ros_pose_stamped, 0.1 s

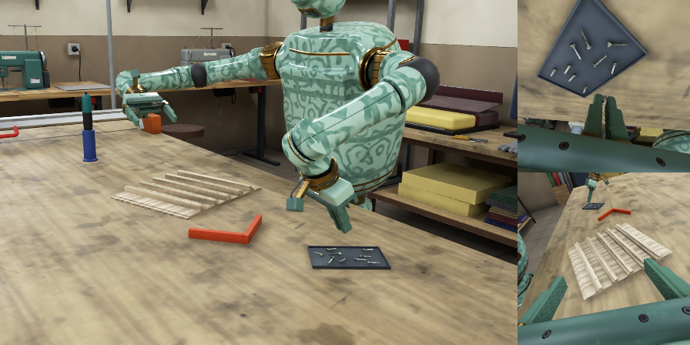R 534 -277 166, 0 92 -40, 100 0 0, 110. L 476 461 59, -51 -2 -86, -9 -99 7, 6. Base. Camera 1206 1175 439, -57 -78 -26, -81 58 2
right_pose: {position: {x: 0.5337, y: -0.2774, z: 0.1656}, orientation: {x: -0.591, y: -0.591, z: -0.388, w: 0.389}}
right_gripper: {position: 0.1099}
left_pose: {position: {x: 0.4762, y: 0.4611, z: 0.0587}, orientation: {x: 0.963, y: -0.051, z: -0.265, w: 0.024}}
left_gripper: {position: 0.0061}
base: {forward: 0.0000, left: 0.0000, turn_left: 0.000}

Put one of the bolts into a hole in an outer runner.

right_pose: {position: {x: 0.5335, y: -0.2774, z: 0.1657}, orientation: {x: -0.591, y: -0.591, z: -0.388, w: 0.388}}
right_gripper: {position: 0.1100}
left_pose: {position: {x: 0.4775, y: 0.4296, z: 0.0825}, orientation: {x: 0.963, y: -0.118, z: -0.230, w: 0.083}}
left_gripper: {position: 0.0000}
base: {forward: 0.0000, left: -0.0001, turn_left: 0.000}
